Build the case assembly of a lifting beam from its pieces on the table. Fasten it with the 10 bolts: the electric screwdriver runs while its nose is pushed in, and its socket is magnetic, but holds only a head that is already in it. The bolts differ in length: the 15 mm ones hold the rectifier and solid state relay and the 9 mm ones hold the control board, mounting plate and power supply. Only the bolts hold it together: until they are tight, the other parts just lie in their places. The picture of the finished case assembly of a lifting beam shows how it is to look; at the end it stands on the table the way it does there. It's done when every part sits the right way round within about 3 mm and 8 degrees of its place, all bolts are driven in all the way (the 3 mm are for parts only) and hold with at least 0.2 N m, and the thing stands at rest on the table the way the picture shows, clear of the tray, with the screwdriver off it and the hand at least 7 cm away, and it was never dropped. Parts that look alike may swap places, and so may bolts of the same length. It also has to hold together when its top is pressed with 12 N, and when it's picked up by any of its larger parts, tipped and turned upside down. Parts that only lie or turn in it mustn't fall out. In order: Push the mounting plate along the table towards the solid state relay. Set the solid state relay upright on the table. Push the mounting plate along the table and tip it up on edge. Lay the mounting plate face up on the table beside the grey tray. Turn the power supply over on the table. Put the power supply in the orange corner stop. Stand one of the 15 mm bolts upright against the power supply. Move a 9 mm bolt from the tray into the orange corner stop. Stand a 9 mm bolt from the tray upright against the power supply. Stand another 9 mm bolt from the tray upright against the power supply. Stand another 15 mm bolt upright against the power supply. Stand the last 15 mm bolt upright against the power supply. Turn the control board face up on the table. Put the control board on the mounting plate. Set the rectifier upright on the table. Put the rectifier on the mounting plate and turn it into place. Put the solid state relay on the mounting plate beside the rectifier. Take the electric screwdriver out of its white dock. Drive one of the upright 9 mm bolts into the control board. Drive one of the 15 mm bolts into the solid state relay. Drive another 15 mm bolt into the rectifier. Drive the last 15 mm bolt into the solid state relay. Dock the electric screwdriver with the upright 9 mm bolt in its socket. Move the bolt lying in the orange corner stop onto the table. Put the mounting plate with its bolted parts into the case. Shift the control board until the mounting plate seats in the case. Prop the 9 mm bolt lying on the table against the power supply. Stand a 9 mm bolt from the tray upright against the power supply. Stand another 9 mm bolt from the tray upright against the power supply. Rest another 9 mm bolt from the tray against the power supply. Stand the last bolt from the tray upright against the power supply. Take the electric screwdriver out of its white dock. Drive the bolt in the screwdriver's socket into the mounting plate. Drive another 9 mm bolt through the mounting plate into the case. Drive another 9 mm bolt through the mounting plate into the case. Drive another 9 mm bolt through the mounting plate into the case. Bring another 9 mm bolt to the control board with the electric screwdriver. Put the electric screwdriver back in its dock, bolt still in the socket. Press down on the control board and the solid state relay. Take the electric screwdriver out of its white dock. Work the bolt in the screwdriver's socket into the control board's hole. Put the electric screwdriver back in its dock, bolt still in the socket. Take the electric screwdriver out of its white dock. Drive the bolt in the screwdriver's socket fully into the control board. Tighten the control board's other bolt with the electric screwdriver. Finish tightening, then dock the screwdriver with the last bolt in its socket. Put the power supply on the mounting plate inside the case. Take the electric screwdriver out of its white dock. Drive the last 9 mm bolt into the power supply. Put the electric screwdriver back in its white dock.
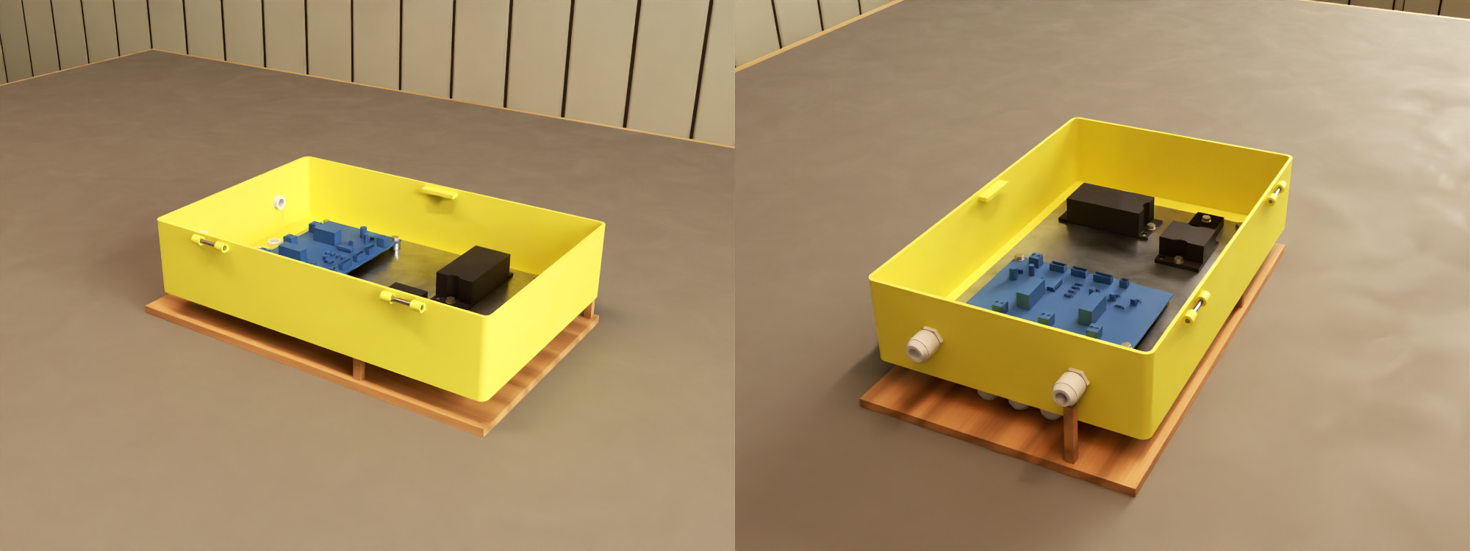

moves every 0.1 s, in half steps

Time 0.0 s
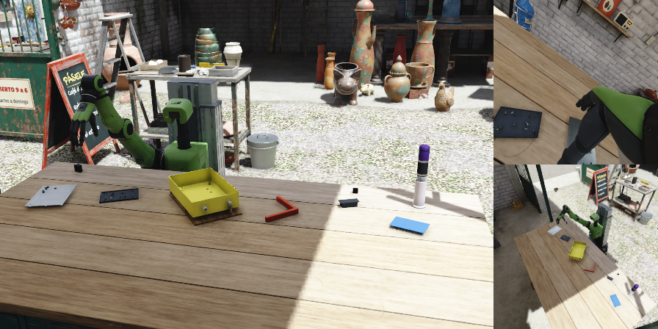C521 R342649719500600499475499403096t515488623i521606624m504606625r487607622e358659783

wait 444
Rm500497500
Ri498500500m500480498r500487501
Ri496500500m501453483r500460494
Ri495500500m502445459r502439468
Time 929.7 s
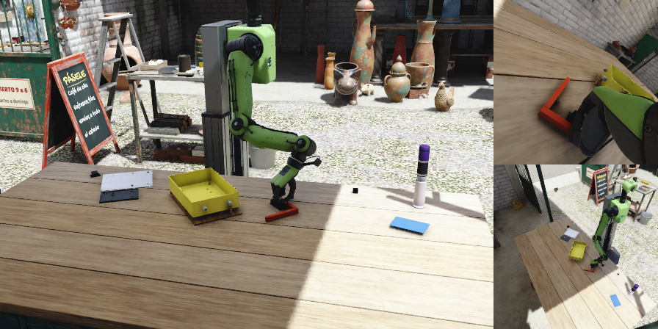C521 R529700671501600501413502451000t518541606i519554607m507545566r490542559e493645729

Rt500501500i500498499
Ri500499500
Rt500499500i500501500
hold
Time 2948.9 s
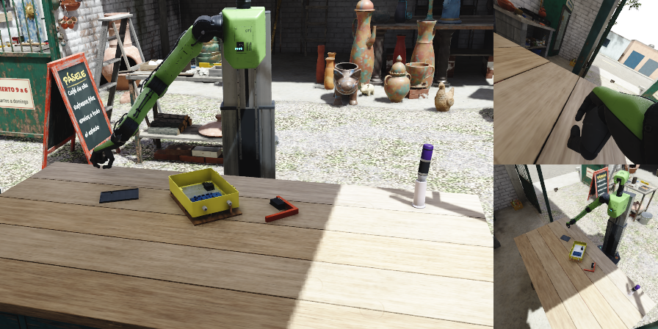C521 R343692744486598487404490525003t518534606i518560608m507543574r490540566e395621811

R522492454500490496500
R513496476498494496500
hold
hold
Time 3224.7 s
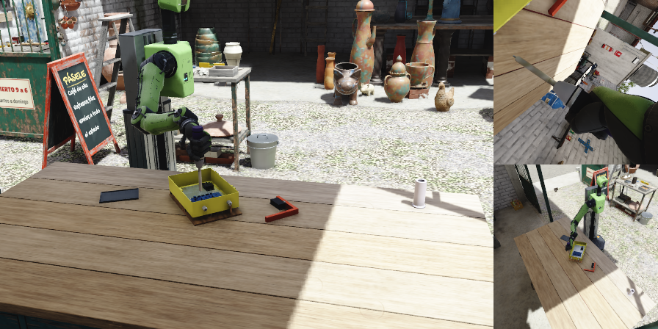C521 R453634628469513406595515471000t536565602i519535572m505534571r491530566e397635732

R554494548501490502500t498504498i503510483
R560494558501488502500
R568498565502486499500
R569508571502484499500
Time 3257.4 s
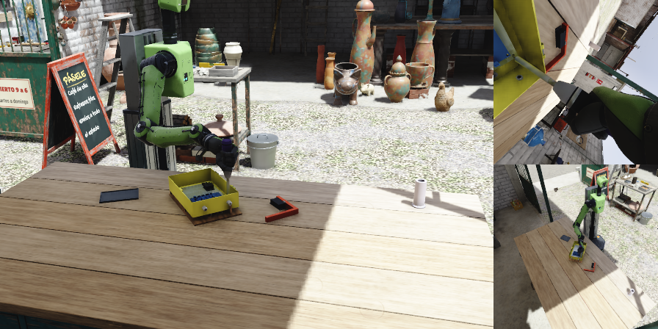C521 R478655652500513401599514502000t536563603i520535572m505534571r491530566e396651742

R499504507
R499504503
R499502503500498500500
R500502504
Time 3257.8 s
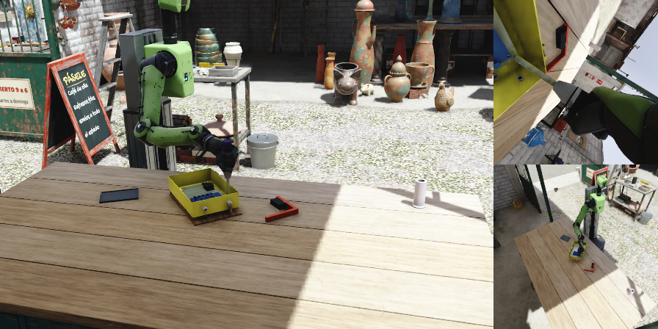C521 R478656652501513401599514502000t536563603i520535572m505534571r491530566e396651742

Ri502511486
R500502504
hold
hold
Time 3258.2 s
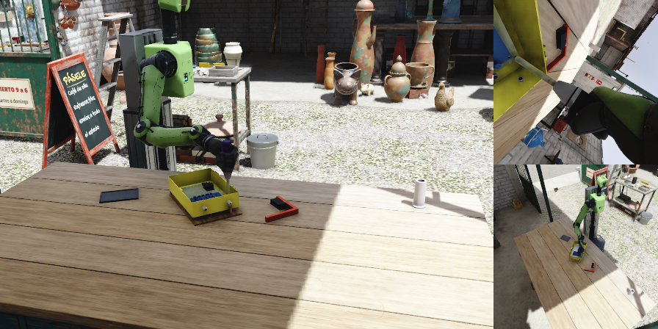C521 R478656652501512401599514503000t536563603i520535572m505534571r491530566e396651742

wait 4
Ri501511486
hold
hold
hold
Rt498503499
Rt497503499
Rt497504498
hold
R501504502t497505497i502511486
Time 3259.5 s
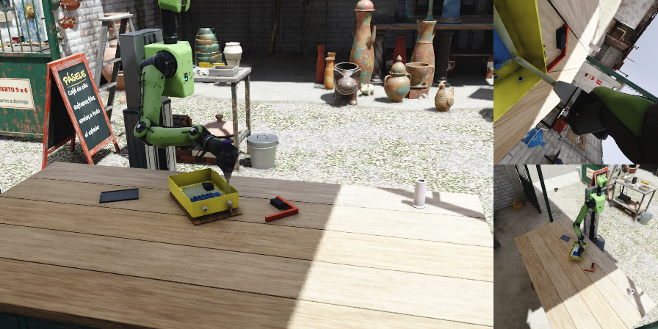C521 R478656652501512401599514503000t535563603i519535572m505534571r491530566e396651742

R500506500
R500506500t497505497
R499506498r499511488
R498508496t497506497
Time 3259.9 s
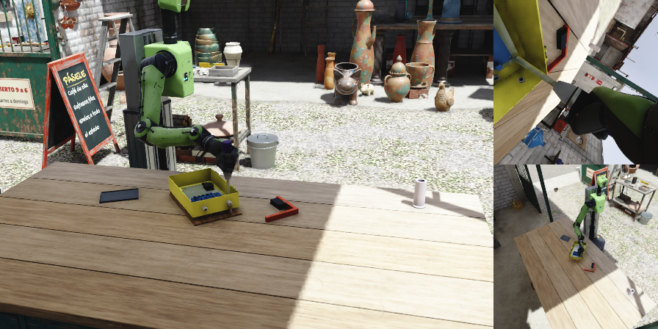C521 R479657652501513401599514503000t535564602i519535572m505534571r491530566e396651742

Rt499503499
Rt499502499i503511486
hold
Rt499502499
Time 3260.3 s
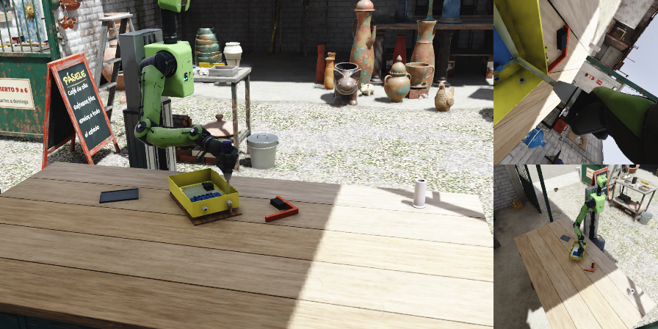C521 R478657653501513401599514503000t536563603i520535572m505534571r491530566e396651742

R500506496
hold
hold
R501506493
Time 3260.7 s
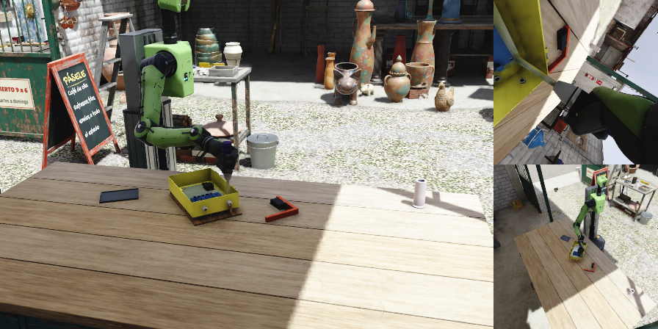C521 R479658653501513401599514503000t536563603i520535572m505534571r491530566e396651742

hold
R499506494
hold
hold
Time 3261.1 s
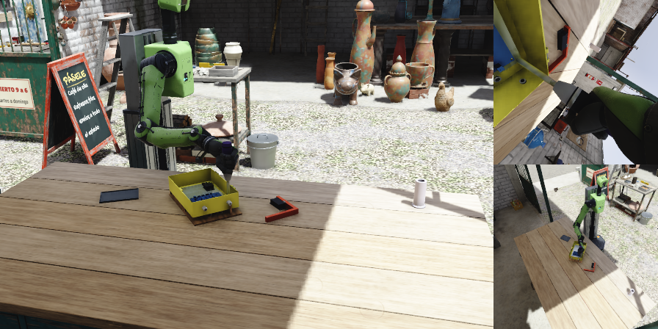C521 R479658652501513401599514503000t536563603i520535572m505534571r491530566e397652742

hold
Rm501508484
hold
hold
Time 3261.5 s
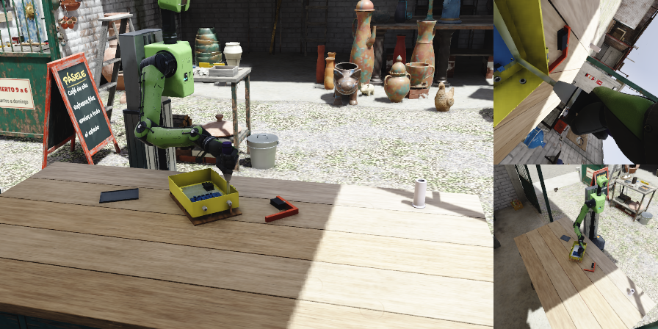C521 R479658652501513401599514503000t536563603i520535572m506534571r491530566e397652742

hold
R499506494
Ri502511486
hold
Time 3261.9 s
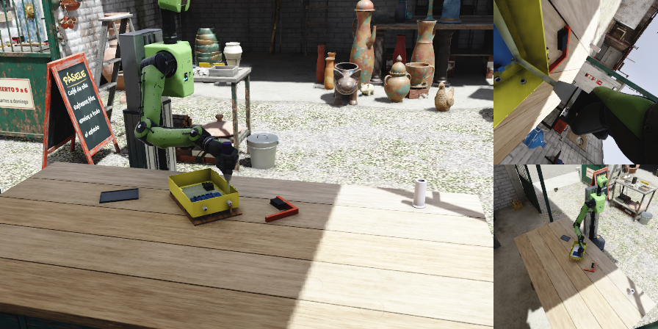C521 R479658652501513401599514503000t536563603i520535572m506534571r491530566e397652742

hold
hold
hold
hold
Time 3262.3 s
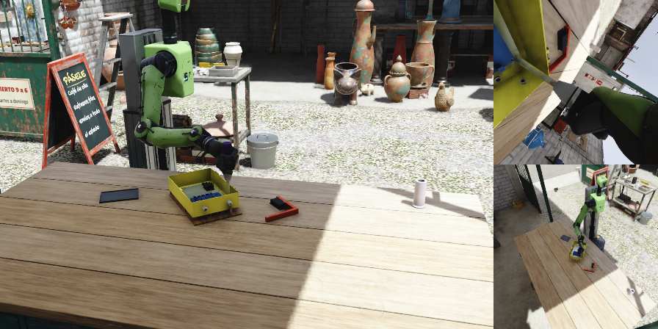C521 R479658652501513401599514503000t536563603i520535572m506534571r491530566e397652742

hold
hold
hold
hold
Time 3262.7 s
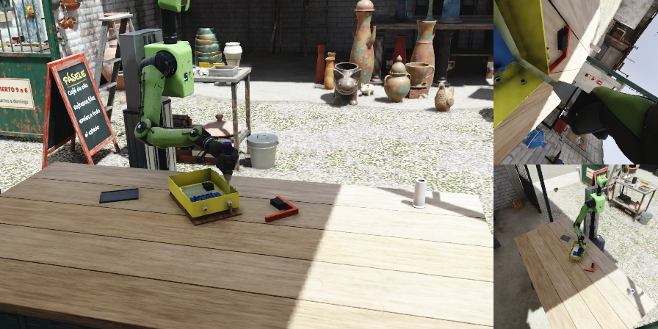C521 R479658652501513401599514503000t536563603i520535572m506534571r491530566e397652742

Rm500508485
hold
hold
hold
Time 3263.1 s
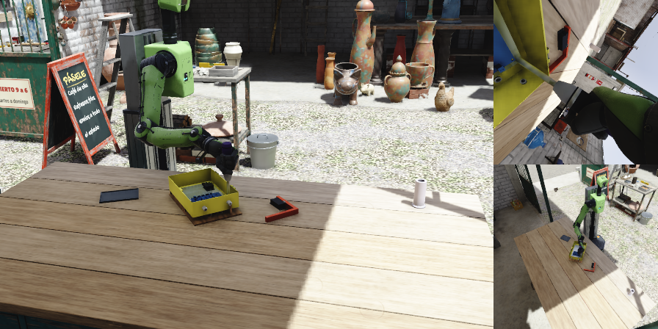C521 R479658652501513401599514503000t536563603i520535572m505534571r491530566e397652742

hold
hold
hold
hold
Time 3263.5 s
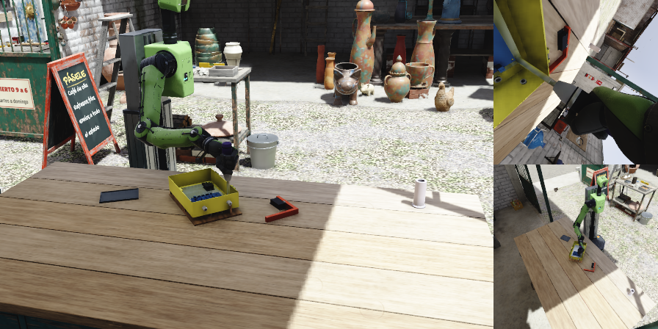C521 R479658652501513401599514503000t536563603i520535572m505534571r491530566e396652742

Rm501508484
hold
R500504496i501511485
hold
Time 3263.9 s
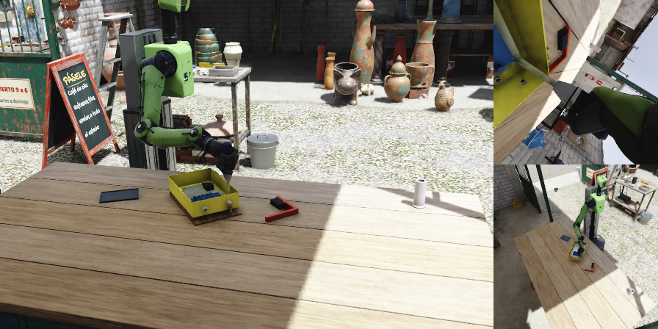C521 R479658652501513401599514503000t536563603i519535572m506534571r491530566e397652742

hold
Rt498503498
Rt498504498
hold
Rt498504498i502511486
Rt497505497
R500506496m500508484
hold
Rt497506497
Ri503511486r499511487
hold
Rt498505498
Rt499502499
R499506494501498502500
hold
R499506494
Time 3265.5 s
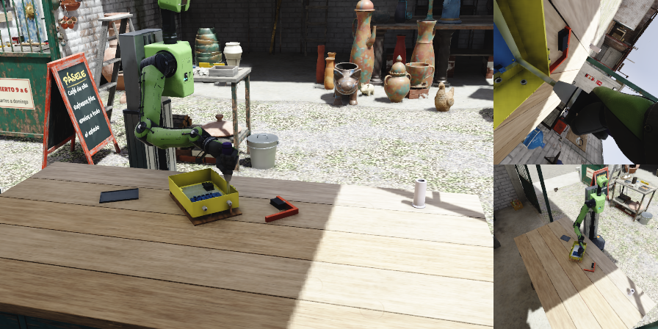C521 R479659653502513401599514503000t536563603i520535572m505534571r491530566e397652743

Rm501508484
hold
hold
hold
R499506494
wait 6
R500504496
R499500498501500502500
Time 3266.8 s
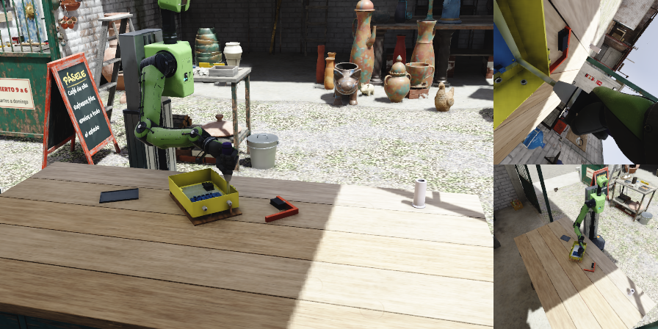C521 R479659653502513401599514503000t536563603i520535572m506534571r491530566e396652743

R500498500
R500498500
hold
R500500500
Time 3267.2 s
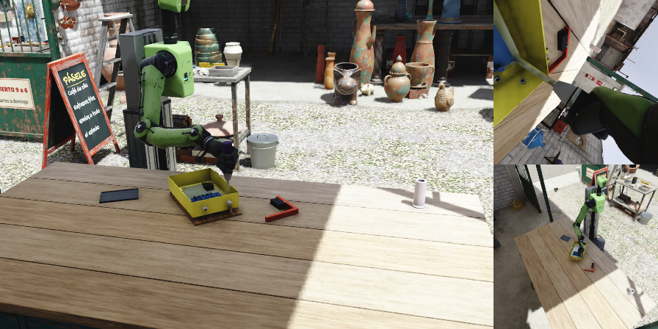C521 R479658653501513401599514503000t536563603i520535572m506534571r491530566e396652742

hold
hold
hold
hold
Rr499512488
hold
Ri502511485
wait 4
R501500502m500508484
R501496502
R500494500
R498490501500500500500
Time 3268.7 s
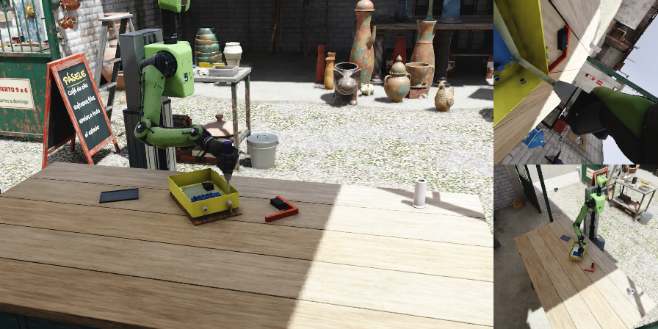C521 R479658652501513401599514503000t536563603i520535571m505534571r491530566e396651742

R497484504
R498476505500502500500
R499486507r499511488
hold
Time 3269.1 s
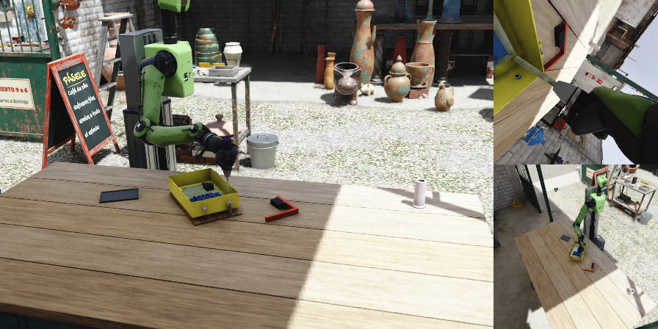C521 R478654652500512401599514501000t536563603i520535571m505534571r491530566e396650741

Ri502512486
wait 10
Rm500508483
Rr499511487
hold
hold
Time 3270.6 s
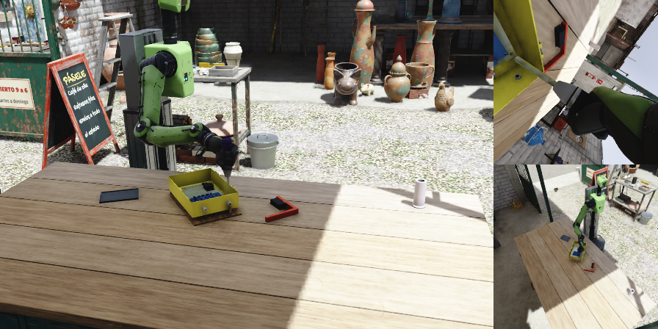C521 R478654652500512401599514501000t536563603i519535572m506534571r491530566e396650742

hold
hold
Rm501508484
hold
hold
Rr498511488
hold
hold
hold
hold
Rr499511488
Rm500508484
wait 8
Rr500511488
hold
hold
hold
hold
hold
Rr499511488
hold
hold
hold
hold
hold
hold
hold
Rr498511488
hold
hold
hold
hold
hold
Rr499511488
hold
Rm501508485
hold
hold
hold
hold
hold
R501498506
R501492506502502499500r500511488
R500484504
R500474504503504501500
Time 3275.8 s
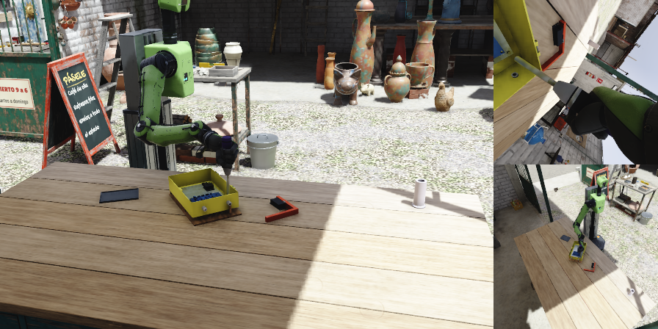C521 R478652652499512401599514500000t536563603i520535572m506534571r492530566e396650741

R498466505503506501500
R498454505503508501500
R498444505502508499500r499511488
R498442505502510499500
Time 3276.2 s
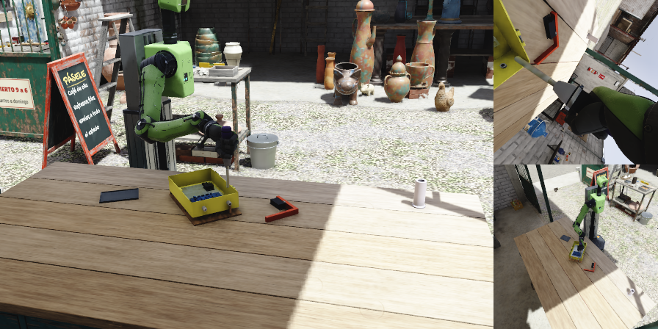C521 R477642652493512401599514495000t536563603i519535572m506534571r492530566e398648739

R497446504502510499500m500508485
R499452503502508499500
R499464503502506499500
R499480503
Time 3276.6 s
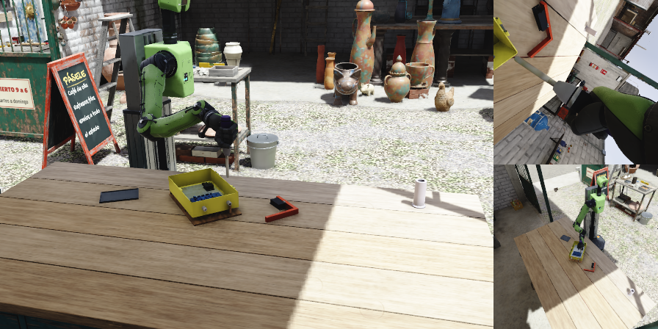C521 R477634653487513402598514489000t536563603i519535572m505534571r491530566e400645738

Rr498511488
hold
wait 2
B500500502
R515500508501498502500 B500500512
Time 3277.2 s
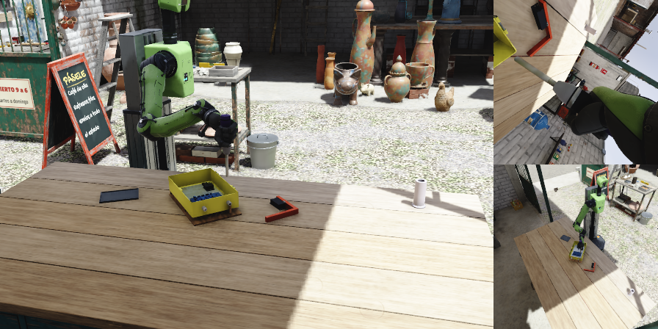C521 R476633652487513402598514489000t536563603i519535572m505534571r491530566e401645737

R543500520503492501500 B500500528
R577500537503488501500 B500500546
R596498548503484501500r499511488 B500500559
R589496553502484499500 B500500568
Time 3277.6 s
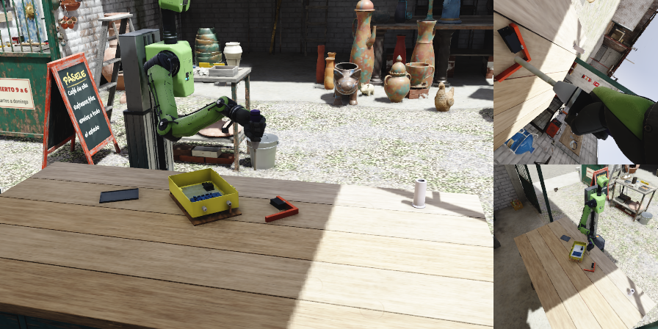C521 R511633669506513401599515508000t536563603i519535572m505534571r491530566e424648743

R567496548502488499500 B500500571
R538498533502492499500 B500500568
R510500513 B500500560
R483500488502504499500 B500500547
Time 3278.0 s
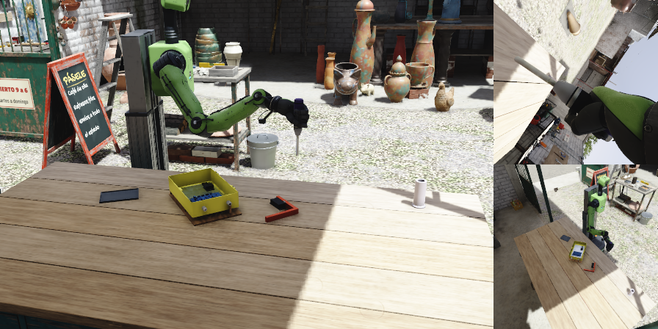C521 R553633702530513406594514532000t536563603i519535572m505534571r491530566e451649756

R459500464502508499500 B500500531
R437500441502514499500 B500500514
R428502432500516500500
R434500440500514500500
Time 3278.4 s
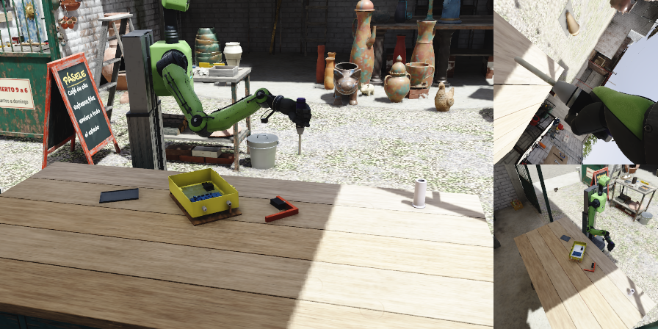C521 R550633700528513405595514529000t536563603i519535572m505534571r491530566e448647751

R456502463500508500500r500511488
R479500483502504499500
hold
Ri503512487
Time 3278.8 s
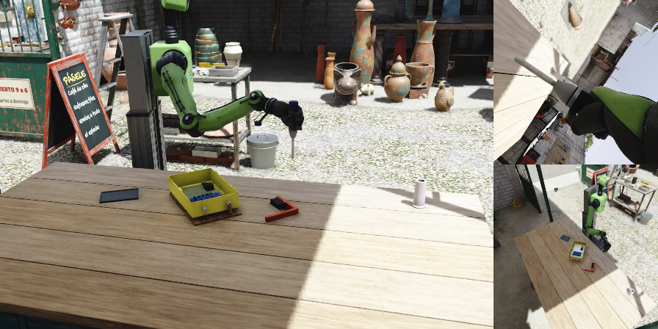C521 R544633694524512404596513525000t536563603i519535572m505534571r492530566e442645746

R500500504501500502500
Rr499511488
hold
R499498503
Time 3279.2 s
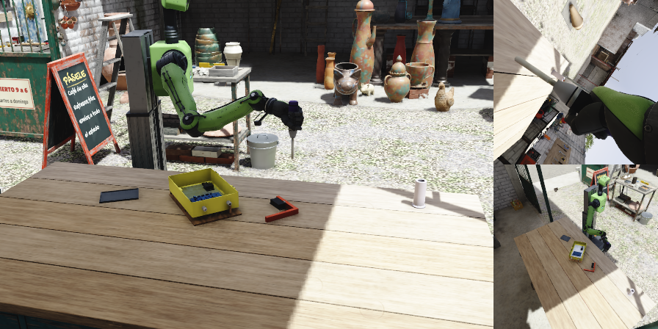C521 R543633694524512404596514525000t536563603i520535572m506534571r492530566e442645746

hold
hold
R502500504r498511488
R502500490503502501500i502511486
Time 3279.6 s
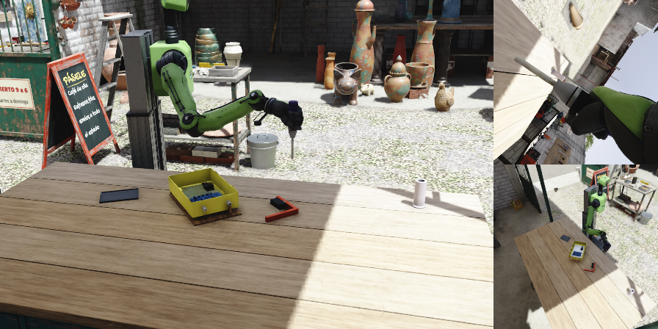C521 R543633693523512404596514525000t536563603i520535572m506534571r491530566e442645746

R501498469502504499500
R497500446500508500500
R493504428501510502500
R486512418503510501500
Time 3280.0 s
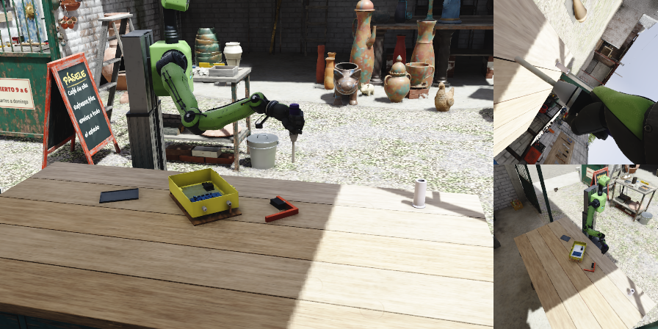C521 R542634680517512402597514519000t536563603i520535572m506534571r491530566e444642745

R480518412502510499500
R472530412502510499500
R465538417501508502500
R463550431501506502500
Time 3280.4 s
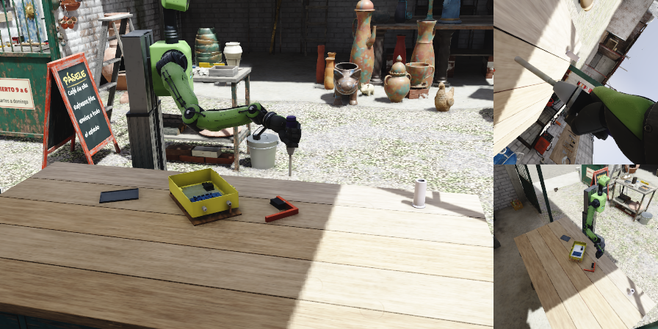C521 R536640662510512401598515512000t536563603i520535572m506534571r491530566e445638743

R466556447
R475560465502498499500i501512486
R484556481502496499500r499511488
R492548493
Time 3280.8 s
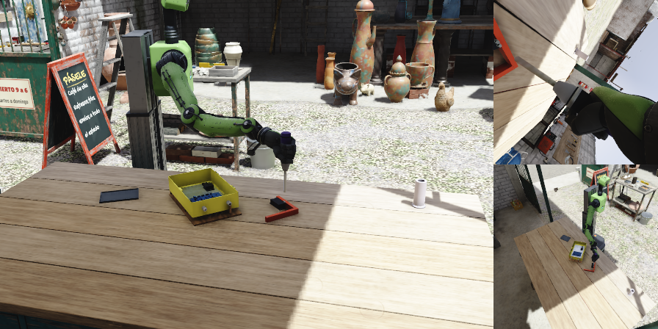C521 R531652654511512401598514513000t535563603i519535572m505534571r491530566e444638742

R496538500503496501500
R499526503
R500520504
R500512504502498499500i502511486
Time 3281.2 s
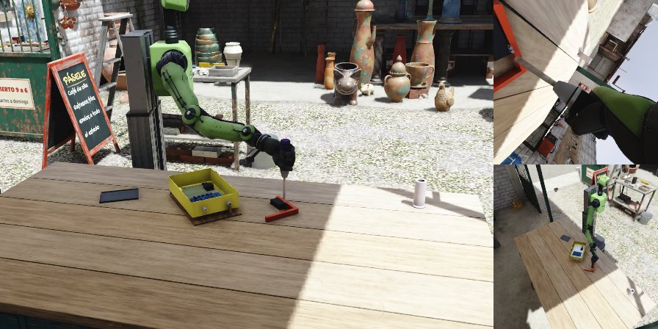C521 R531658654513512402598514514000t535563603i519535572m505534571r491530566e446639744

R501506506
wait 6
Ri503511486r500511488
hold
hold
hold
hold
hold
Rr499511487
Ri502511486
hold
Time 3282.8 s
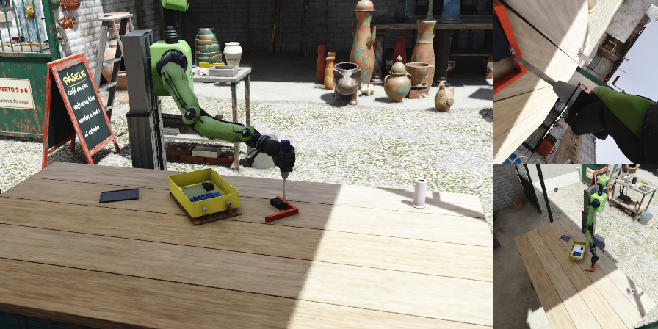C521 R531658654513512402598514515000t536563603i520535571m505534571r491530566e446639744

hold
Rr498511488
hold
hold
hold
hold
hold
hold
hold
Ri501511486
hold
hold
hold
hold
Rr499512488
hold
Ri502511486
hold
hold
hold
hold
hold
Rr500511488
hold
hold
hold
Rr499511488
hold
Ri503511486
hold
hold
hold
hold
hold
Ri502511486r498511488
hold
hold
hold
hold
hold
hold
hold
hold
Rr499511488
hold
Rm500508484
hold
Ri501512486
hold
hold
hold
hold
hold
hold
Ri502511486
hold
hold
hold
hold
Rr500511488
Ri503511486
hold
hold
hold
hold
Rr499511487
Rm500508485
hold
Ri502511486
Rr498511488
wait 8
Ri501512486
hold
hold
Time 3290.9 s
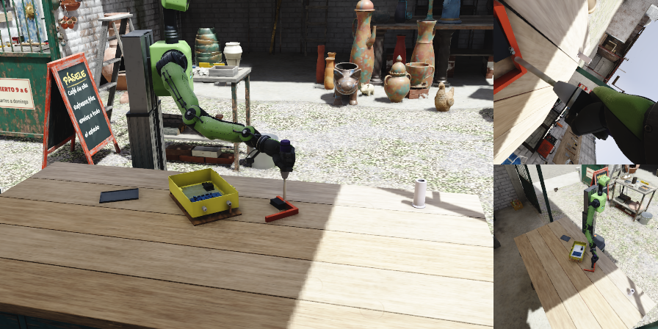C521 R531658654513512402598514515000t535563603i519535572m505534571r491530566e446639744

Rr499512488
Rm501508485
hold
Ri502511486
R500494504
R498486505
hold
R500496509503500501500
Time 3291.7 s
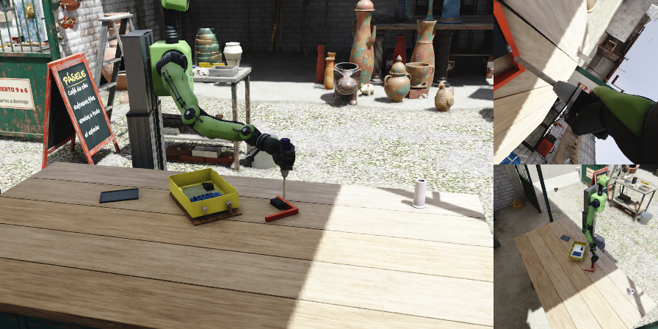C521 R531656654513512402598513515000t535563603i519535571m506534571r491530566e445639743

R502506508r499511488
R503512507503498501500i502511486
R501512506
hold
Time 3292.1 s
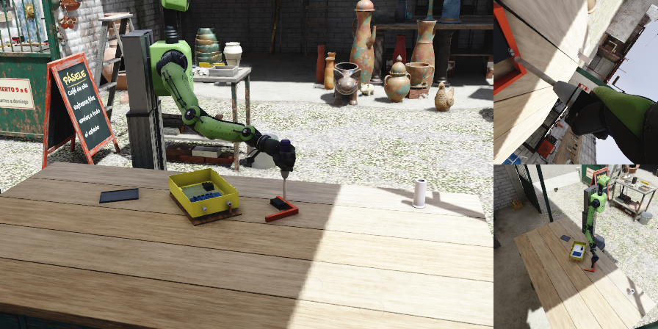C521 R532658654513513402598514515000t535563603i519535571m506534571r491530566e445639744

hold
hold
hold
hold
Ri503511486
Rm500508485
hold
hold
hold
hold
hold
hold
Ri502512486
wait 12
Ri501512486
hold
hold
hold
hold
hold
hold
Ri502511486
hold
hold
hold
hold
hold
hold
Ri503511486
hold
Rr500511488
hold
hold
hold
hold
Rr499511488
Ri502512486
hold
Rm500508484
hold
Rr498511487
hold
hold
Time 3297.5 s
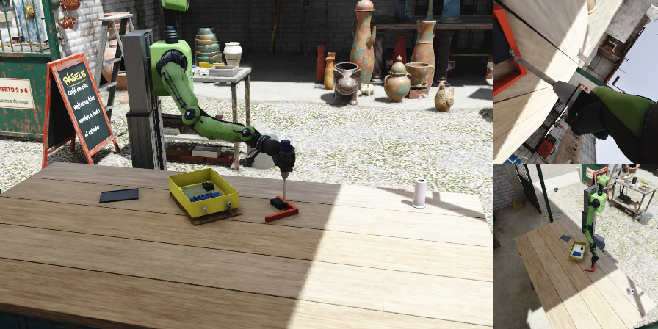C521 R531658654514513402598514515000t536563603i519535571m505534571r491530566e445639744

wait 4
Ri501512486
Rr499512488
hold
R494500529500494500500
R487500561500484500500
R483502577502480499500
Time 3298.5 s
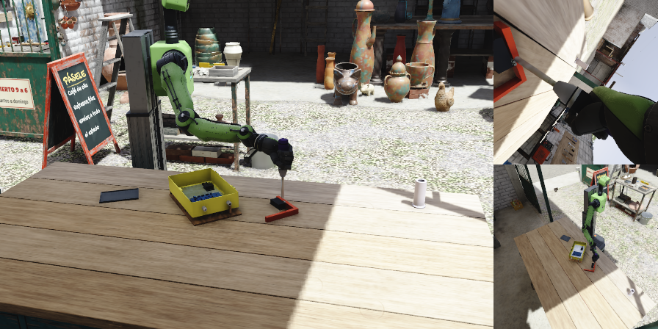C521 R530658662520512403597514522000t535563603i519535571m505534571r491530566e438642742

R486504564502482499500i502512486
R493510541503488501500
R498514519503492501500
R499512507
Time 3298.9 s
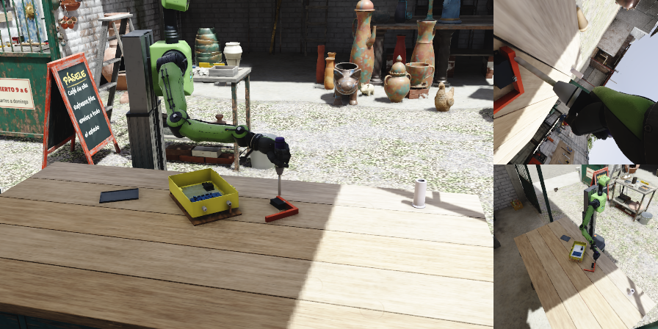C521 R530660668528512405595513529000t535563603i519535571m505534571r491530566e429642740

R495510504
R496506506501498502500
R498506505i503511486
Rm501508485
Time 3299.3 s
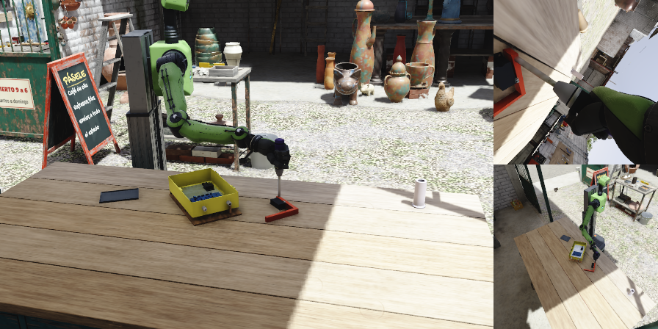C521 R530661669529512405594514530000t536562603i520535571m505534571r491530566e429643741

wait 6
Rm500508485
hold
hold
hold
Ri502512486
hold
hold
hold
hold
R499500498
